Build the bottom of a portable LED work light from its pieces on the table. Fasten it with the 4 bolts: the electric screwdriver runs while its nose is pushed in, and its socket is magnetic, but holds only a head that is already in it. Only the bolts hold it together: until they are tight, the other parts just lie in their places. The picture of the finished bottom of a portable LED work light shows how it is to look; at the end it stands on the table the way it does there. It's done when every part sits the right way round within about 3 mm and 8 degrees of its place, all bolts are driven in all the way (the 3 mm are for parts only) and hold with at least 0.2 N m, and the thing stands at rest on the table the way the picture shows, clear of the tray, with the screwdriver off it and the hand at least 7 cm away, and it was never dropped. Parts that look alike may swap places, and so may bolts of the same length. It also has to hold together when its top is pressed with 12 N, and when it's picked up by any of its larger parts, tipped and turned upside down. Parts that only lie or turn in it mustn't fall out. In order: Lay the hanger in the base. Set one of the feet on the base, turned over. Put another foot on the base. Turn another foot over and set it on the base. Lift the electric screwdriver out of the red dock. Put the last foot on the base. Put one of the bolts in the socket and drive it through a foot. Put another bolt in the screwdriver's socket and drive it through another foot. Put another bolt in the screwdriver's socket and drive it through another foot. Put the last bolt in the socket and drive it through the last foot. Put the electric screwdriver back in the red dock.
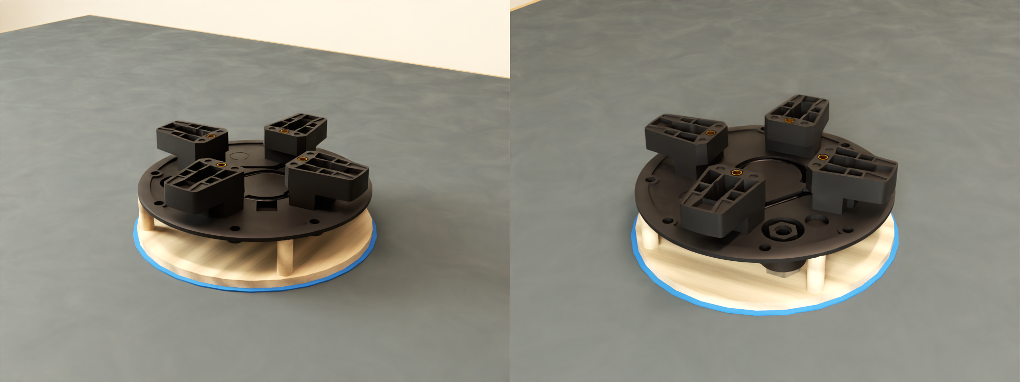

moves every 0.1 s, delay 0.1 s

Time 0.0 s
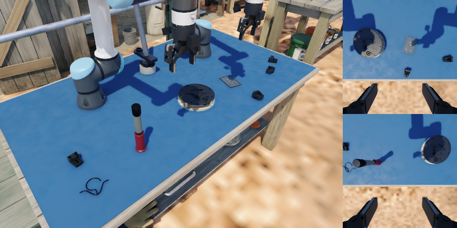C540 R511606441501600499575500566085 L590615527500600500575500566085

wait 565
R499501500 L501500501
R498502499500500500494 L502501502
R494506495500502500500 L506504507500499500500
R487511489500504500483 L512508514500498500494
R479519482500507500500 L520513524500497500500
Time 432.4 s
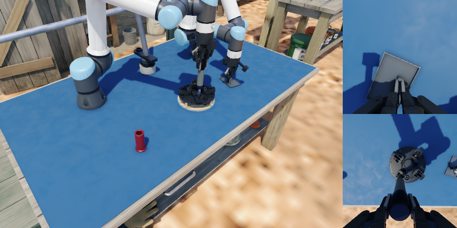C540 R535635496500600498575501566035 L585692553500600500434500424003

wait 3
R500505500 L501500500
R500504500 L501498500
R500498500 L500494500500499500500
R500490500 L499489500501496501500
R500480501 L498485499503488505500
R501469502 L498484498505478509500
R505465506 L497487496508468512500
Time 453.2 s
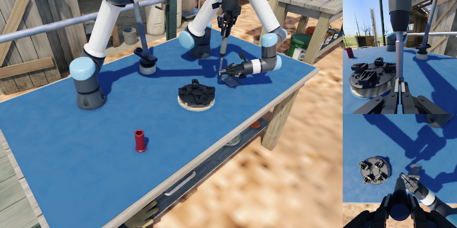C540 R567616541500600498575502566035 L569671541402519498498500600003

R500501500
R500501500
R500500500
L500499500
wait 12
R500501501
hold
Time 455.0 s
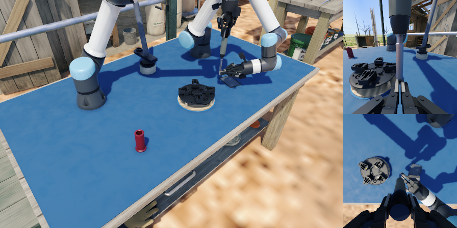C540 R567616541500600497575501566035 L569671541402519498498500600003

R500501502
hold
hold
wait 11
R499501500
R499502500
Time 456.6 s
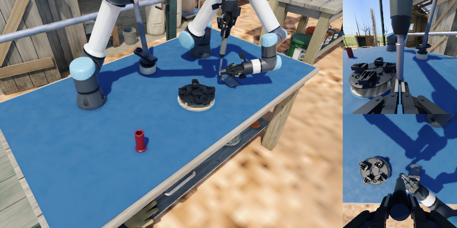C540 R567616541500600497575502566035 L569671541402519498498500600003

R500502500501500500500
R500503500
hold
hold
R500503500
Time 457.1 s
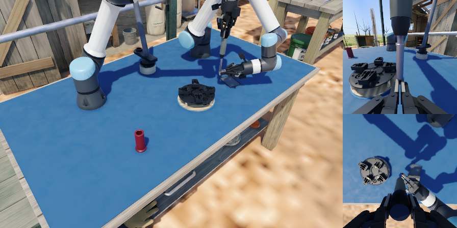C540 R567617541500600497575501566035 L569671541402520498498500600003

hold
R500503500
hold
hold
hold
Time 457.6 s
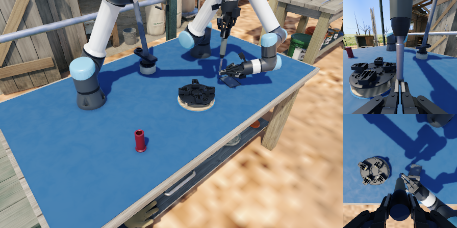C540 R567617541501600497575501566035 L569671541402520498498500600003

hold
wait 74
R500503501
R500504501
R500505500
hold
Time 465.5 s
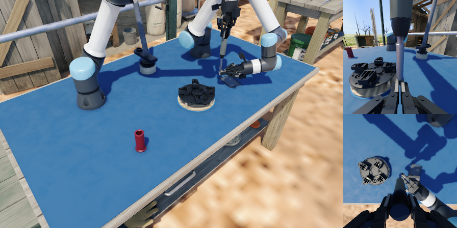C540 R567617541501600497575501566035 L569671541402520498498500600003

R500504500
hold
hold
hold
hold
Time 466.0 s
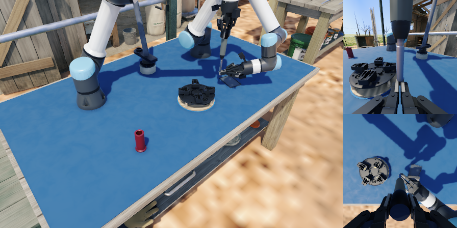C540 R567618541501600498575501566035 L569671541402519498498500600003

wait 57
L500499500500500500514
L500499500500500500509
hold
hold
hold
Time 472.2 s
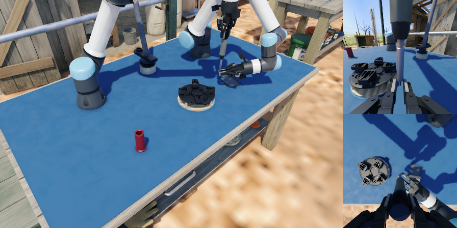C540 R567619541500600498575502566035 L569671541402520498498500600015

hold
hold
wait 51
R500498500 L501500500
R500497500 L502500500
R499491499 L508500500
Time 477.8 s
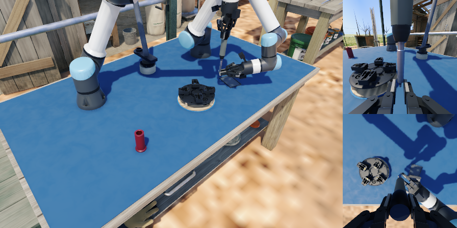C540 R567618541500600498575501566035 L570671541402519498498500600015

R497485498 L515499500
R489480493 L527495501
R479479488500499500500 L537490501
R467483480 L544485501
R457491473500499500500 L545483503500500501500
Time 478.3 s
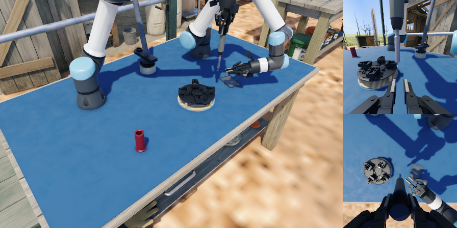C540 R561610537501600498575501567035 L583668541402520498497500600015

R453497470 L538484503
R452501472 L529487502
R451506471 L517492500
R452511471 L507497499
R457516472499501501500 L501499499
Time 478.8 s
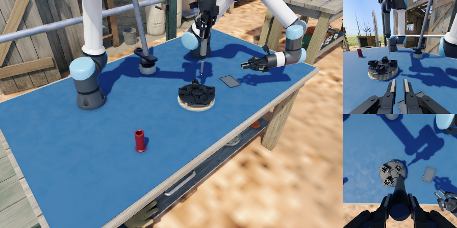C540 R534611521501600498574500567035 L599661542402519497497500600015

R462519475
R472518481500501501500
R483513489
R493507495
R498503499
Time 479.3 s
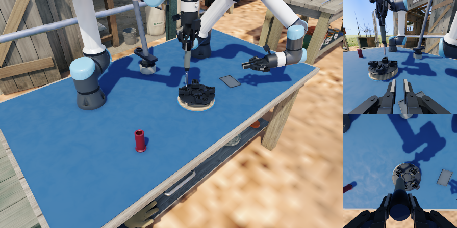C540 R519620511500600498575501566035 L599661542402519497497500600015

hold
hold
R500499500
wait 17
R500501500
R499505500
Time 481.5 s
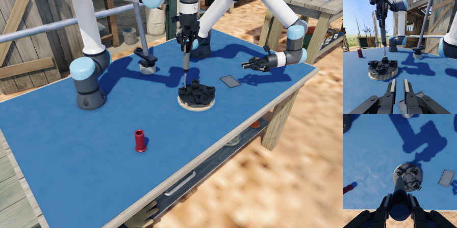C540 R519621511500600498575501566035 L599661542402519497497500600015

R499509500
R500510500
R500510500
R500508500
R500507500
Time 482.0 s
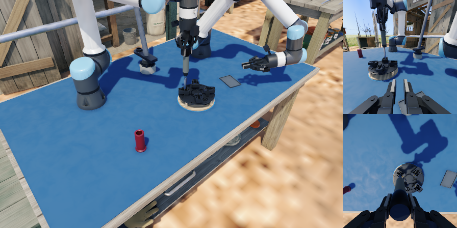C540 R518627511500600498575501566035 L599661542402519497497500600015

hold
R500501500
hold
hold
hold
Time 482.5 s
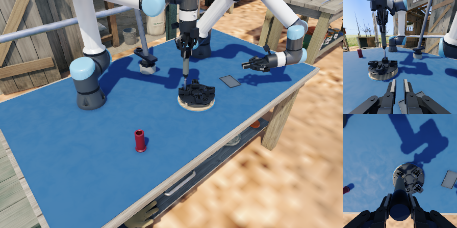C540 R519628511500600498575501566035 L599661542402519497497500600015

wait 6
R500501500
R500504500
R500506500
R500505500
R500505500
R500505500
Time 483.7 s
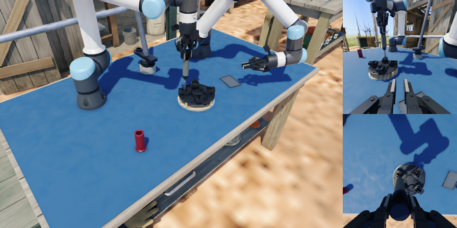C540 R519631511500600498575501566035 L599661542402519497497500600015

R500506500
R500506500
R500506500
R500506500
hold
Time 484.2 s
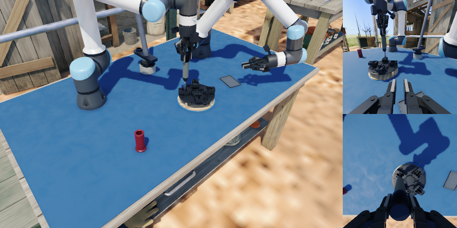C540 R519634511500600498575501566035 L599661542402519497497500600015

hold
R500504500
R500505500
hold
R499505500
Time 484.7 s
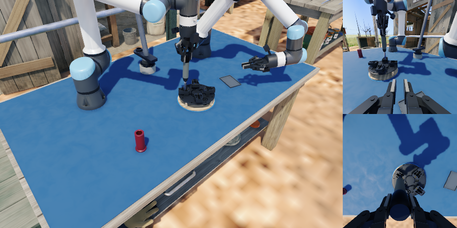C540 R519634511500600498575501566035 L599661542402519497497500600015

hold
hold
R500505500
R500506500
hold
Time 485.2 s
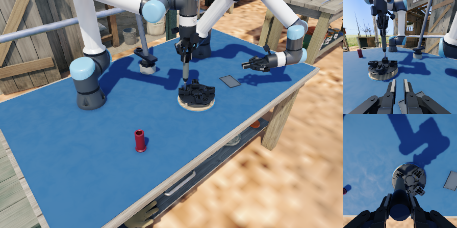C540 R519634511500600498575501566035 L599661542402519497497500600015

R499505500
hold
hold
R500505500
hold
